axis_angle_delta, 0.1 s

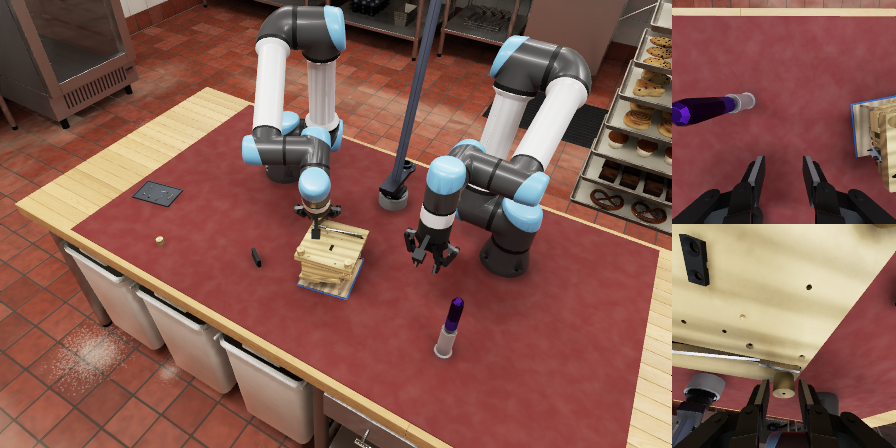R 338 -93 153, -44 -25 -86, 49 -87 0, 31. L 415 275 241, 1 0 -100, 0 -100 0, 40. Camera 1221 484 1143, -62 -36 -70, -52 86 2

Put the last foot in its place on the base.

right position: 0.4 -1.0 2.1; rotation: 0.46 -0.57 -0.68 0.4
left position: 0.0 0.0 0.0
